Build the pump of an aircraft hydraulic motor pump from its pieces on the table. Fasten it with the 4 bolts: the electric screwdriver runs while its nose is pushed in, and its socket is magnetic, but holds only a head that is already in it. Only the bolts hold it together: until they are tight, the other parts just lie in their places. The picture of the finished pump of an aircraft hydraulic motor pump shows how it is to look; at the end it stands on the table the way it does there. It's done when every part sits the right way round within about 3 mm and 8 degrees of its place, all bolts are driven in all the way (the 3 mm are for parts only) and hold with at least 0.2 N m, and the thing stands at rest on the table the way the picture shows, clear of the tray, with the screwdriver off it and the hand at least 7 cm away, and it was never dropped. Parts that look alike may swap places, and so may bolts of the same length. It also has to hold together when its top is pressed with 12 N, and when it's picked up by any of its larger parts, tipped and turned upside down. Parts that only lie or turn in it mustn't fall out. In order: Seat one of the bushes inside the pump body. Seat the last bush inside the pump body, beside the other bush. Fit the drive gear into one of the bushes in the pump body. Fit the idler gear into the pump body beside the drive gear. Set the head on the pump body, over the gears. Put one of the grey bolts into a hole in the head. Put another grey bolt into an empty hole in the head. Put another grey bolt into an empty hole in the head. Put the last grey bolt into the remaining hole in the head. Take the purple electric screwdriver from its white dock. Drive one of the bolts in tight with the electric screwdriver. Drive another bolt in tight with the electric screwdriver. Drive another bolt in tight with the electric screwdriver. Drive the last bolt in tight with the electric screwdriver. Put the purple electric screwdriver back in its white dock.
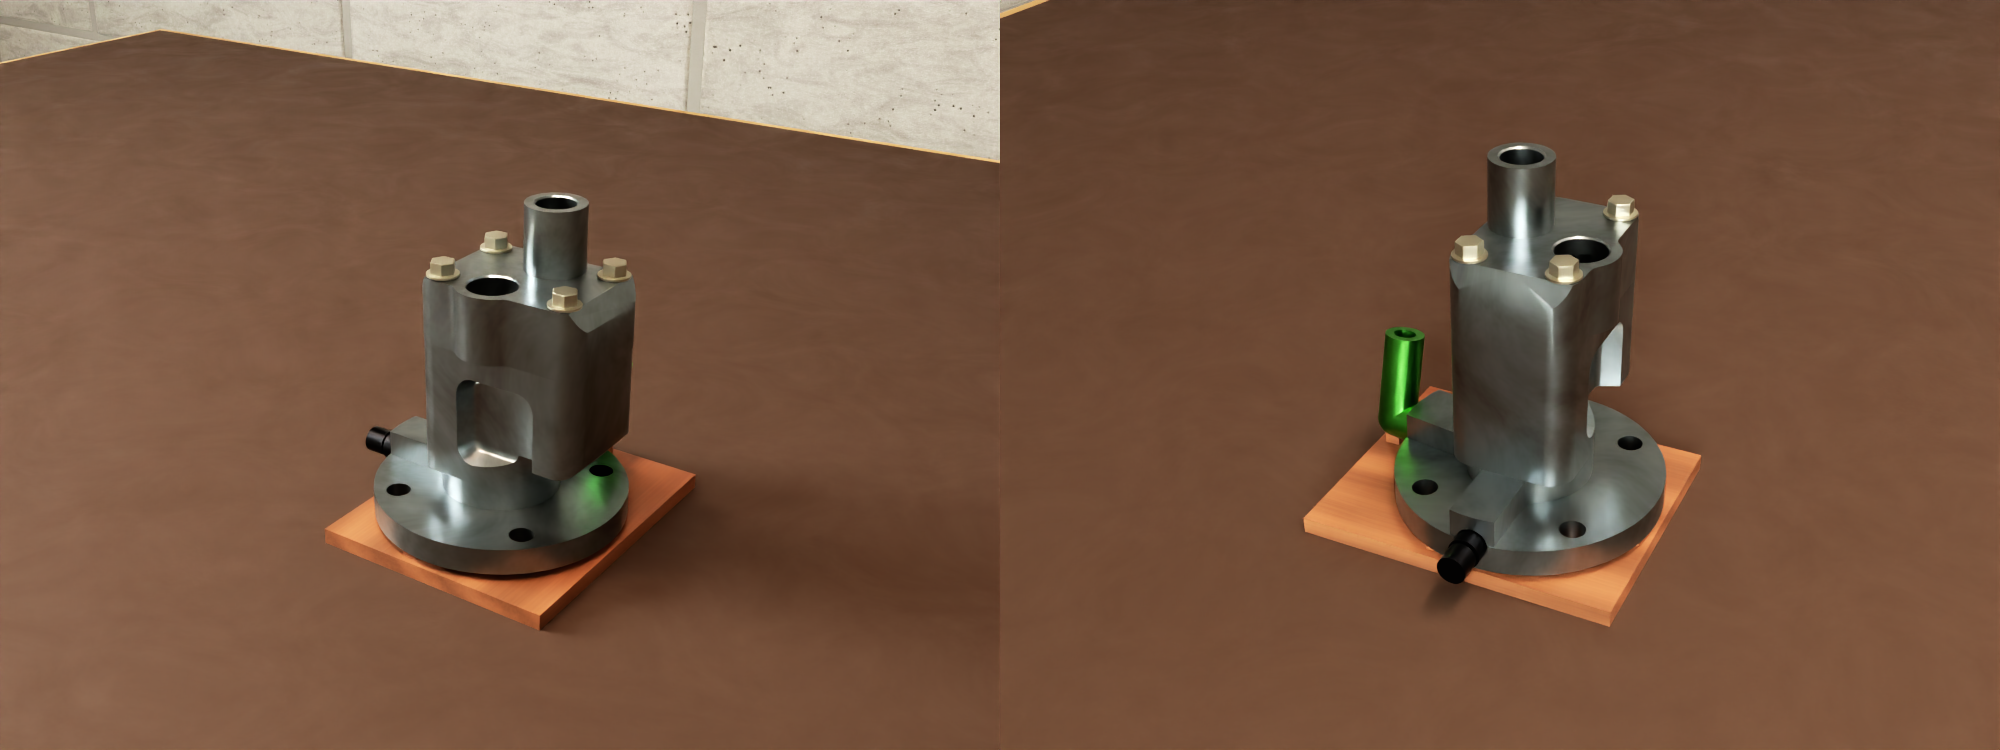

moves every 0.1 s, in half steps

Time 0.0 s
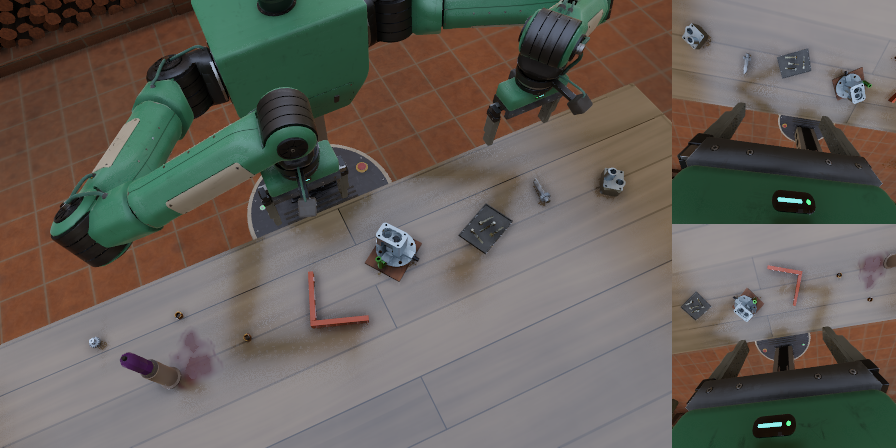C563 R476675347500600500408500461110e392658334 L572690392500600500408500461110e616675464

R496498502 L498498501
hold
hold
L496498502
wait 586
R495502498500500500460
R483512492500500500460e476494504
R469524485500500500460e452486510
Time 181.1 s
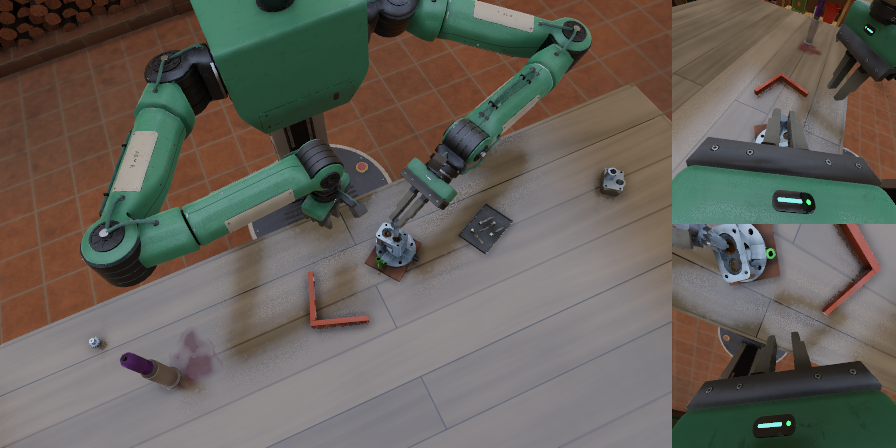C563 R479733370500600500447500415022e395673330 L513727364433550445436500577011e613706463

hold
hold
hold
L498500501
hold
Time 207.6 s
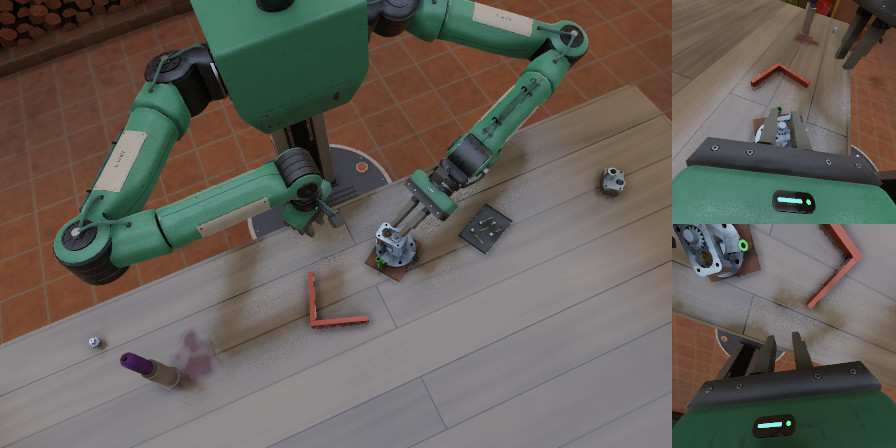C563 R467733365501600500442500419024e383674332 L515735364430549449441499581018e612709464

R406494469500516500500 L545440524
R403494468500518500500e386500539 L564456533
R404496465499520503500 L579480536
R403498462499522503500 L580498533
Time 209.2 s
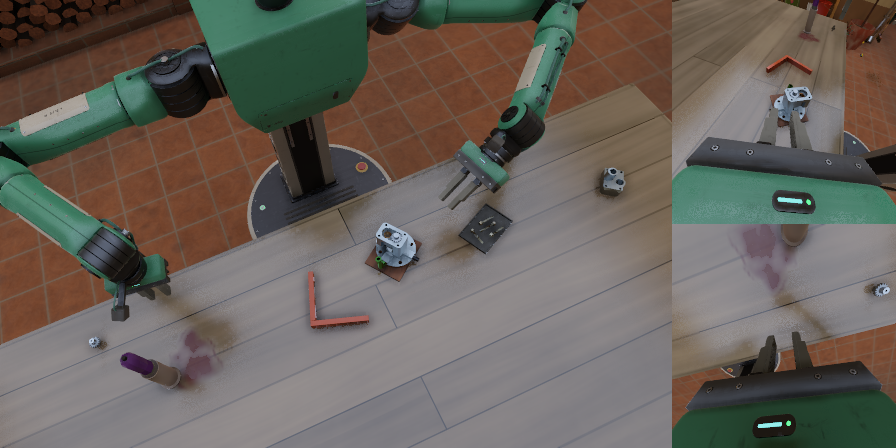C563 R383736331501600500403501475024e311681388 L541729375430550449441500581018e615698490

R403512462498526501500 Le501498497
R404514461498524501500e485510537
R407514462498522501500 Le501494497
R408520464500522500500e492510523
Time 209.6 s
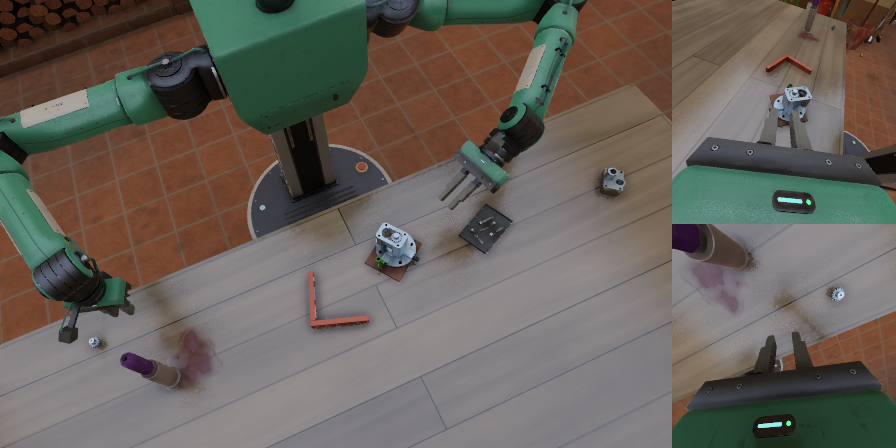C563 R365740324501600500400500490024e307682397 L541729376430550449441499581018e615698489

R406522464500522500500 Le499494498
R406534464501520502500e496508511
R412540464499518503500 Le501496497
R428552470499514503500
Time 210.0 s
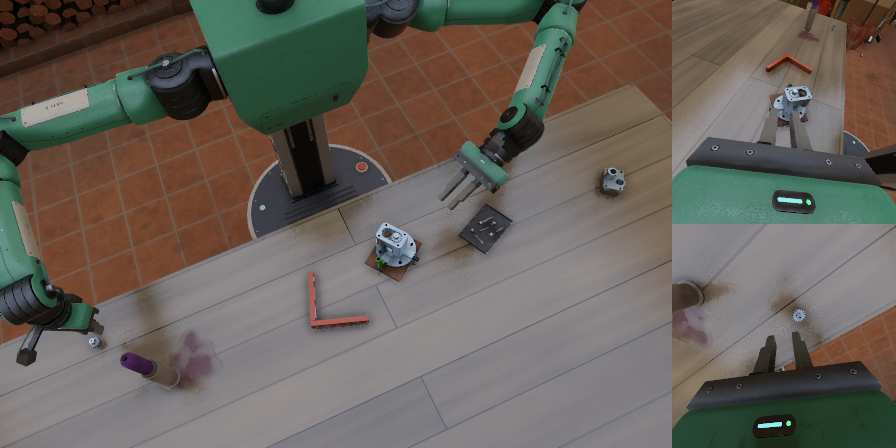C563 R345747316500600500400500505024e306683400 L541730376430550449441499581018e615698489

R447548477498510501500
R467542490498508501500
R488528497
R498516501
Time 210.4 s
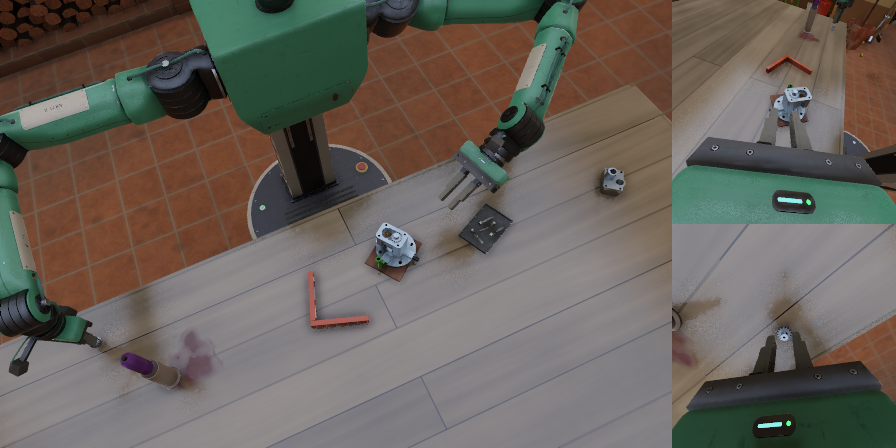C563 R338756312500600500401500511024e307682399 L541729375430550449441500581018e615697489

hold
hold
hold
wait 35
R502500504
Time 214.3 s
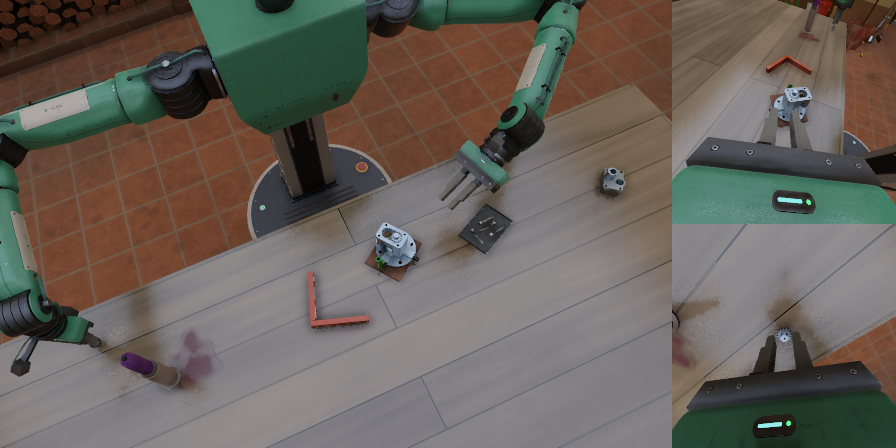C563 R338757312500600499401500511024e307682398 L541729375430550449441500581018e615697489

R502510506
R501518506
R500516504
R500510504
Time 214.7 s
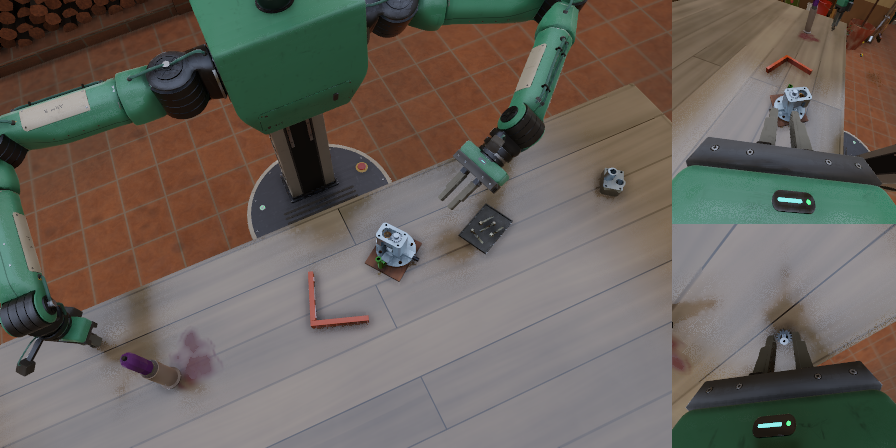C563 R338760313500600499401500511024e307682398 L541729375430550449441500581018e615697489

R500506504
R500504504
hold
hold
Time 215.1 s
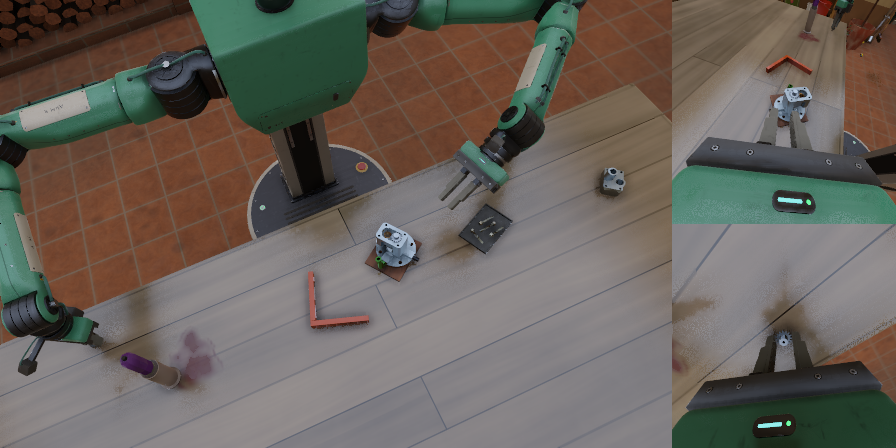C563 R338761313500600499401500511024e307682398 L541729375430550449441500581018e615697489

R500498500500500500476
hold
R501498502
hold
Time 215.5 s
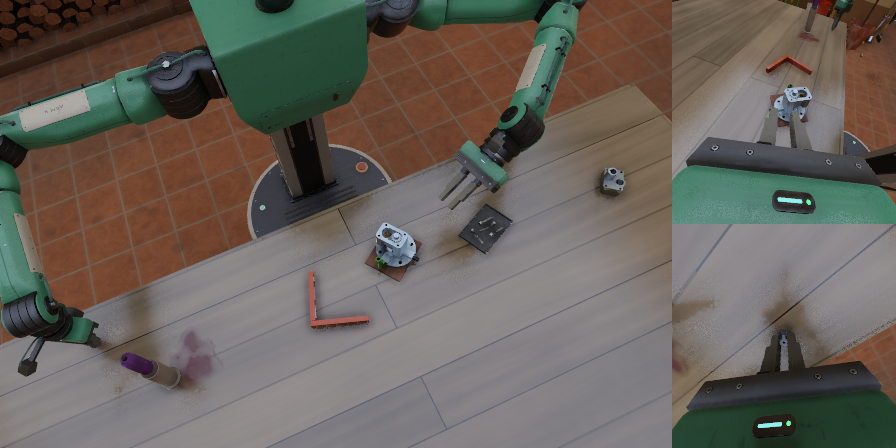C563 R338761313500600500401500511011e307682398 L541729375430550449441500581018e615697489

hold
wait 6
R501492502
R499478503
R502460504500498500500
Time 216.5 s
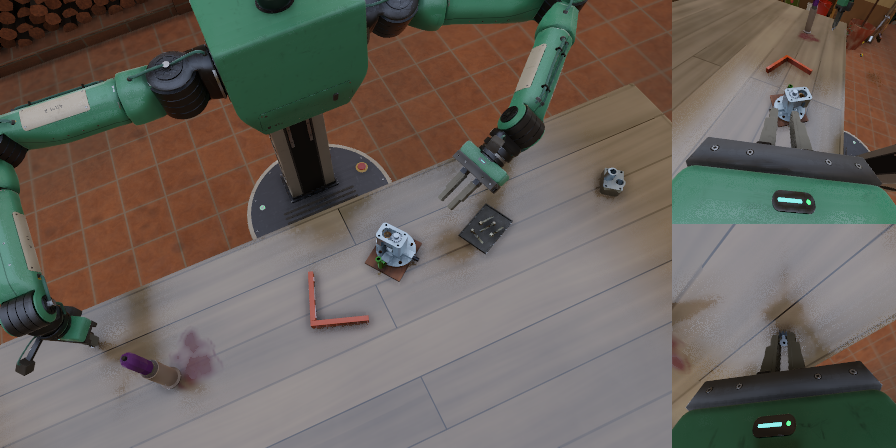C563 R337758313500600500401500511011e307682399 L541729375430550449441499581018e615697489

R511438506500496500500
R524426509500494500500
R544420516500494500500
R562420523500492500500
